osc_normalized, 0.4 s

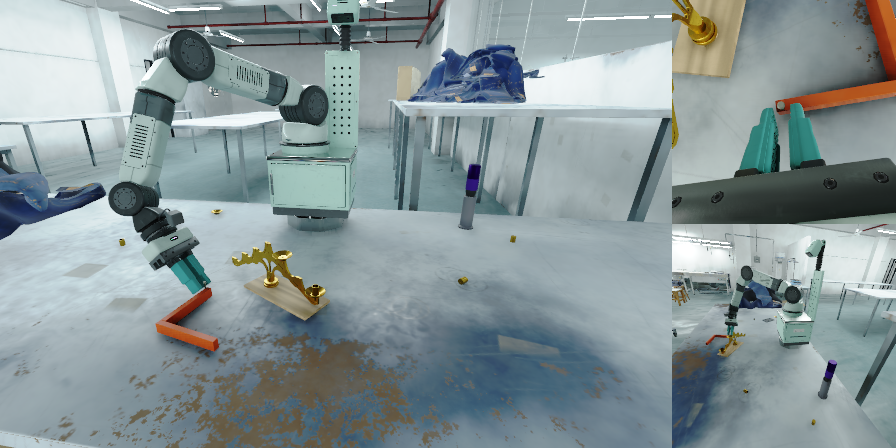R 480 -154 28, 14 61 -78, 97 -22 0, 15. Camera 1032 231 401, -92 -14 -36, -15 99 0

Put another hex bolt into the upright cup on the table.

[0.001, 0.005, 0.036, -0.318, 0.074, -0.001, 0.68]
